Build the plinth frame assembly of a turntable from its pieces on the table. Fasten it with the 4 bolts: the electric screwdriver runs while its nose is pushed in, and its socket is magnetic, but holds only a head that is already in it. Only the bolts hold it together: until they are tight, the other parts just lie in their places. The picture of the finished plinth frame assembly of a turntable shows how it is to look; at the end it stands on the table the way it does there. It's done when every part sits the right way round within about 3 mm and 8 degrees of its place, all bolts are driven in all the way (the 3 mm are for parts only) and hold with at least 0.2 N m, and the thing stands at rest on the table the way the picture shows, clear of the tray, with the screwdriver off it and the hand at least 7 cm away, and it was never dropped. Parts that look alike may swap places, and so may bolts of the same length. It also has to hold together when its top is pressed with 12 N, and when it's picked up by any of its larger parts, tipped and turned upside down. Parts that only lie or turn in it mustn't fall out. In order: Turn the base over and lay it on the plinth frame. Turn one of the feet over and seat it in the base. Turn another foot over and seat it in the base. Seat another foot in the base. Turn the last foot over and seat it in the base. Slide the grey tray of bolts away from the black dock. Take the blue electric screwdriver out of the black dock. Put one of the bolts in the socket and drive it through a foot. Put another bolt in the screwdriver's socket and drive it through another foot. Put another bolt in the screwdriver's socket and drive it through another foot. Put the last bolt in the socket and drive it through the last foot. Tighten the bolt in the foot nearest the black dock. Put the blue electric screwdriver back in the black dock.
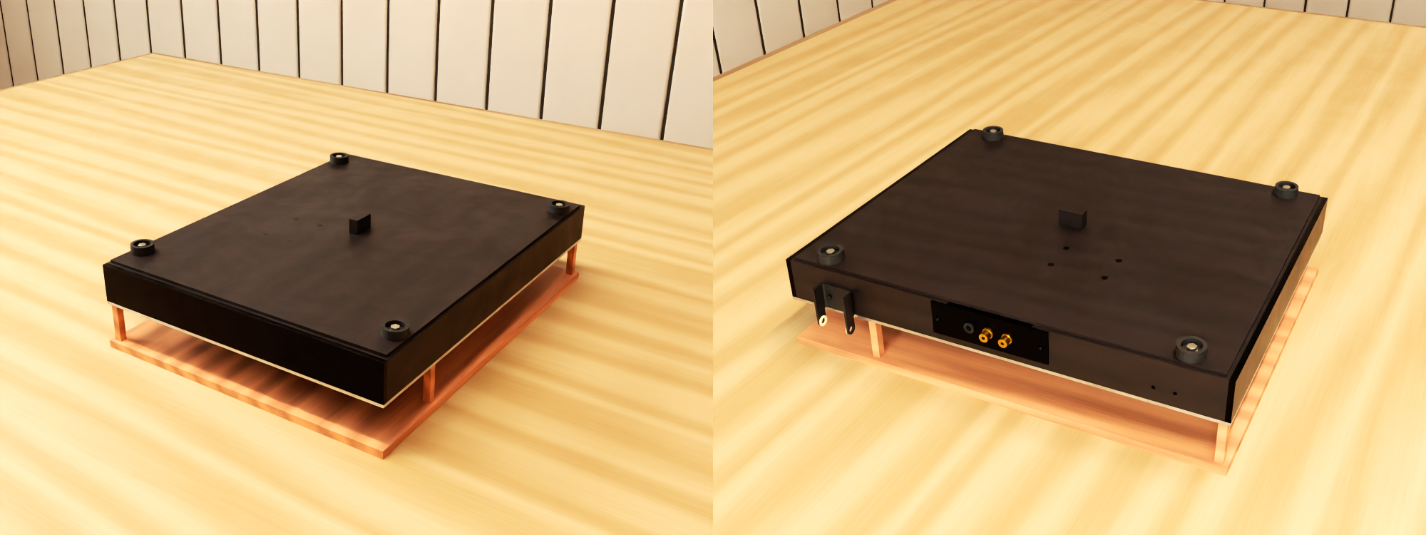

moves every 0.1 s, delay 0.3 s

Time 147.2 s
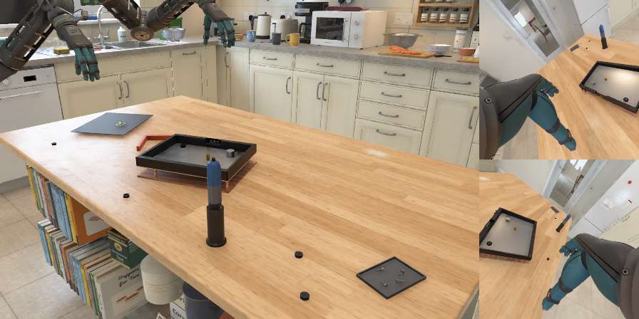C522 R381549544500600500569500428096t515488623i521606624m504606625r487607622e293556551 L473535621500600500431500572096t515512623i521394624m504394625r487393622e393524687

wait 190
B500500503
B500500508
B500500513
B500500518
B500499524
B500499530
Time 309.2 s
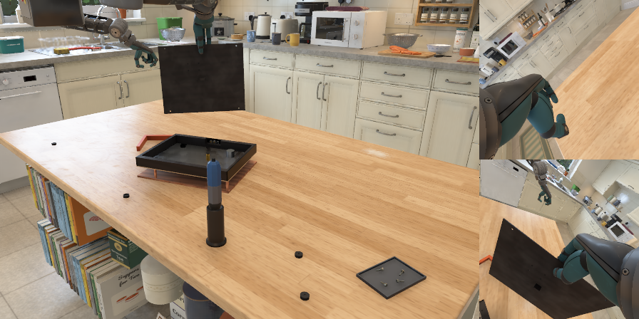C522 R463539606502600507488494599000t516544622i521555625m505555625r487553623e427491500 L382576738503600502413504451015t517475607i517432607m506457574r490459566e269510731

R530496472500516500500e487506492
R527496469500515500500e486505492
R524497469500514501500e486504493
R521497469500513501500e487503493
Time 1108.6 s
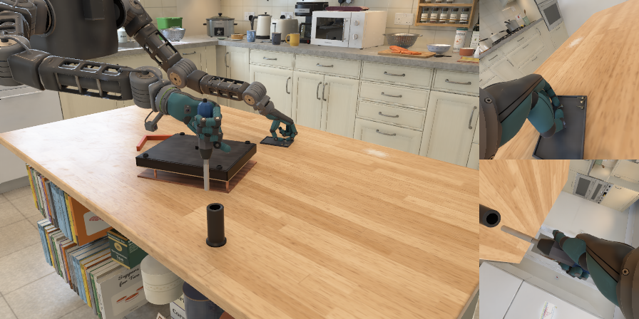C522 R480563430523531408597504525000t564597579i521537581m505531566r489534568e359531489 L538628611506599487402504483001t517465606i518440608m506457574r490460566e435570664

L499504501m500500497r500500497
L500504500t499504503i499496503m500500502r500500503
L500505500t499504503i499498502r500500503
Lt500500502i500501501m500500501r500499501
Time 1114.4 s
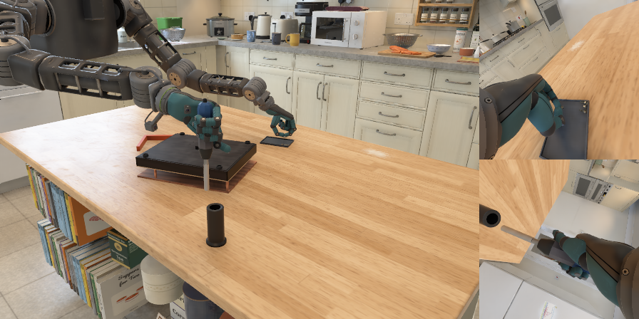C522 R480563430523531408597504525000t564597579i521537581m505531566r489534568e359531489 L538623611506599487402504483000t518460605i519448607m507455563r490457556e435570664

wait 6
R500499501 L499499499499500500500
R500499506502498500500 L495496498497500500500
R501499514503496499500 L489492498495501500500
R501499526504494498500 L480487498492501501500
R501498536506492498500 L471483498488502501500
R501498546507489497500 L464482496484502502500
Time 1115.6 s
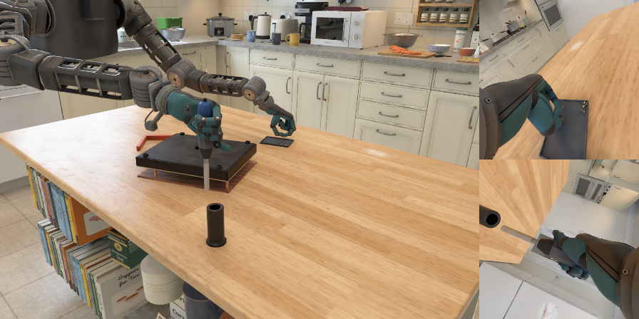C522 R480562431524532408596504526000t564597579i521537581m505531566r489534568e359531488 L537623611506599485402503483000t518460605i519448607m507455563r490457556e434571665

R501497549508488497500 L460484495482502502500
R501498551509487497500 L457486494481502502500
R502497550509487497500 L456487494480503502500i501505497
R502498549509487496500 L455487494480503502500
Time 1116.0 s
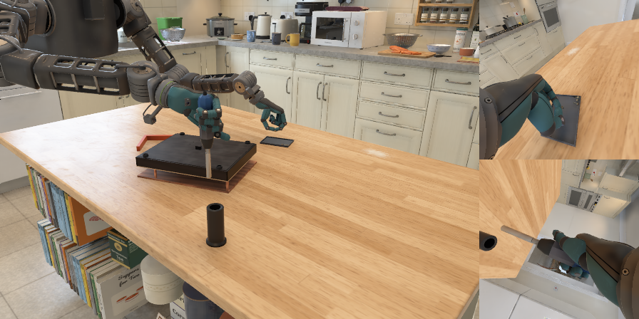C522 R481562442533536413594500535000t564597579i521537581m505531566r489534568e353531486 L528617609505596473401501484000t517460605i519448607m507455563r490457556e425578673

R504499549509488496500 L456487495480502502500e462511522
R504499549508488497500 L456487495481502502500
R504499550508487497500 L457488494481503502500
R503499550508487497500e499500500 L456488493480503502500
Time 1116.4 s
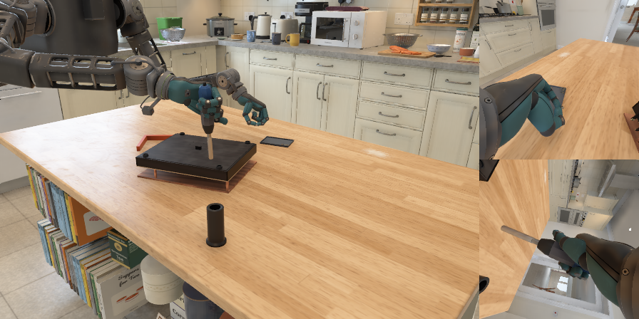C522 R482562466551544426584489552000t564597579i521537581m505531566r489534568e348531485 L508610606501584445401494489000t517460605i519448607m507455563r490457556e410585681

R503501549508488497500 L457488492481503502500
R504500549508488497500 L462487491483502502500
R505499549508488497500 L470486490485502502500
R506498549508488497500 L480485488489502501500
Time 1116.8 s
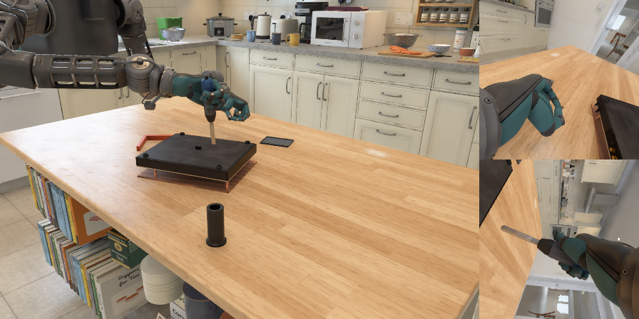C522 R484562487565548442573479565000t564597579i521537581m505531565r489534568e347532485 L490604603497566425401489495000t517460605i519448607m507455563r490457556e394588689

R505500550508488497500 L487486488493501501500e496500504
R505500552508488497500 L494489491
R504499553508488497500 L498493496498501500500
R504500553508488497500
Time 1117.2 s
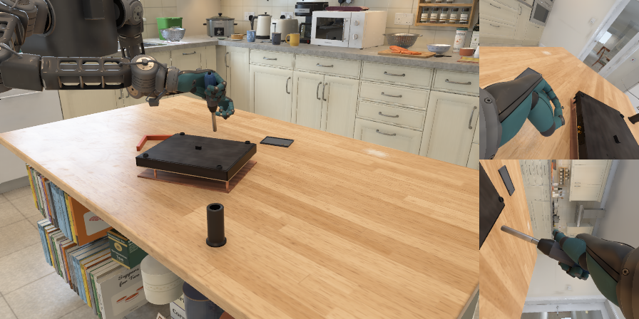C522 R486562505575550456562470572000t564597579i521537581m505531565r489534568e349535486 L478599599494550414401486499000t517460605i519448607m507455563r490457556e382588692

R505501552508488497500
R506500551508488497500i500500495
R507499550507488497500
R506499549507489497500
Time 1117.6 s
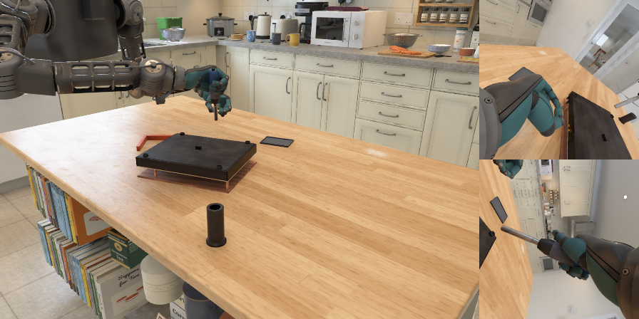C522 R488562530584550477546458578000t564597579i521537581m505531565r489534568e353539489 L475595596492545411401486501000t517460605i519448607m507455563r490457556e383588692

R505501547507490498500
R505503544506491498500 L500500500t501494496
R505506538505492498500
R503509531503494499500
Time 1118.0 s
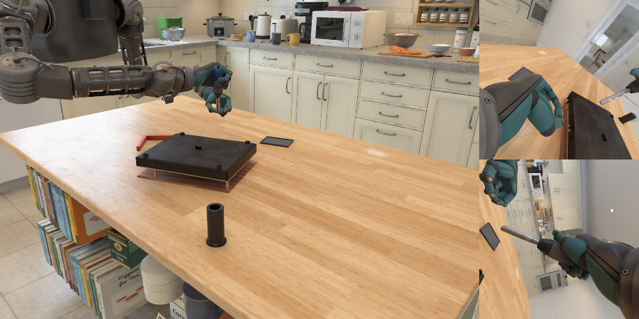C522 R491562551588547496531448580000t564597579i521537580m505531565r489534568e361543494 L475595596492545411401486501000t517460605i519448607m507455563r490457556e383588693

R500510524502497500500
R498509516r500501496
R498506509
Rm500502495
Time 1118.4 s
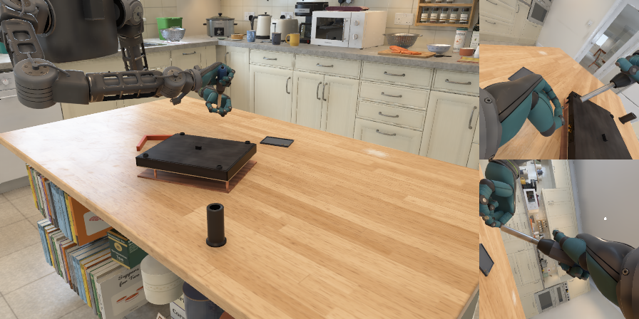C522 R493564566589545509521442579000t564597579i521537580m505531565r489534568e367547500 L475595596492545411401486501000t517460605i519448607m507455563r490457556e383588692

hold
Ri501500495
R500500500m500502494
hold
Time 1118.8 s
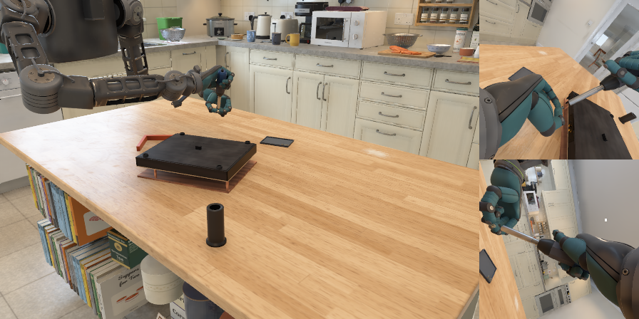C522 R492567572589544510520441578000t564597579i521537580m505530565r489533568e367551503 L475595596492545411401486501000t517460605i519448607m507455563r490457556e383588692

Ri500500495
Rr500501496
hold
Ri500500495
